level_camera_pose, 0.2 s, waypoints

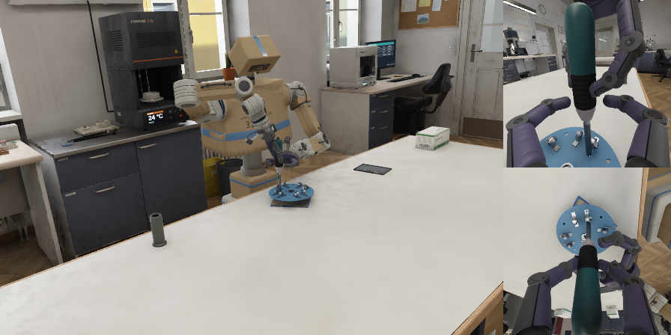R 74 461 1521, 36 92 13, -33 0 94, 24, tips 0 -19 145, 0 21 145. L 68 491 1516, -43 0 -90, -90 0 43, 44, tips 0 30 130, 0 -31 130. Base. Camera 643, -2 31 95, 100 7 0
R518615630536592513467500594024t500500500i500500500 L517623629457500410410500543044t500500500i500500500 B500500500

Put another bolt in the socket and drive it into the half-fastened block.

R518614630537592513467499594010t500527487i500460478 L517623629457499410410500543045t500501500
